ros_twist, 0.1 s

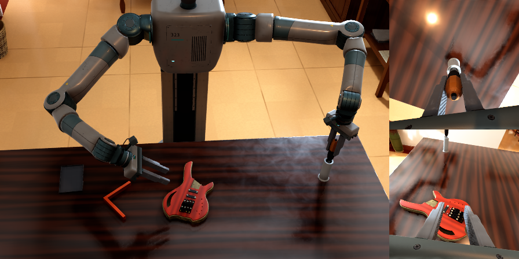R 633 -119 191, -1 81 -59, 100 1 0, 44. L 518 564 172, 0 -1 -100, -86 -52 1, 27. Base. Camera 1805 -134 1547, -72 7 -69, 8 100 3

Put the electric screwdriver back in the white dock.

right_twist: {linear: {x: 0.000, y: 0.000, z: 0.000}, angular: {x: 0.00, y: 0.00, z: 0.00}}
right_gripper: {position: 0.044}
left_twist: {linear: {x: -0.002, y: 0.002, z: -0.024}, angular: {x: 0.00, y: 0.00, z: 0.00}}
left_gripper: {position: 0.000}
cmd_vel: {linear: {x: 0.000, y: 0.000}, angular: {z: 0.00}}
